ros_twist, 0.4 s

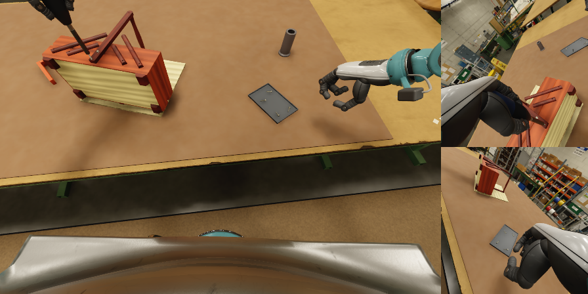R 491 -271 893, -8 12 -99, 82 57 0, 5, tips 18 33 106, 18 62 108, 7 44 74. L 593 341 1061, 4 2 -100, -85 53 -2, 25, tips 16 -18 124, 24 -58 125, 6 -57 125. Base. Camera 159 1 1275, 46 1 -89, 2 -100 0

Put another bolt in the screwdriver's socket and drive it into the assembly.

right_twist: {linear: {x: 0.000, y: 0.000, z: 0.000}, angular: {x: 0.00, y: 0.00, z: 0.00}}
right_gripper: {position: 0.005}
right_thumb: {thumb_x: 0.000, thumb_y: 0.000, thumb_z: 0.000}
right_index: {index_x: 0.000, index_y: 0.000, index_z: 0.000}
right_middle: {middle_x: 0.000, middle_y: 0.000, middle_z: 0.000}
left_twist: {linear: {x: 0.001, y: 0.000, z: -0.009}, angular: {x: 0.00, y: 0.00, z: 0.00}}
left_gripper: {position: 0.010}
left_thumb: {thumb_x: 0.000, thumb_y: 0.000, thumb_z: 0.000}
left_index: {index_x: 0.000, index_y: 0.000, index_z: 0.000}
left_middle: {middle_x: 0.000, middle_y: 0.000, middle_z: 0.000}
cmd_vel: {linear: {x: 0.000, y: 0.000}, angular: {z: 0.000}}
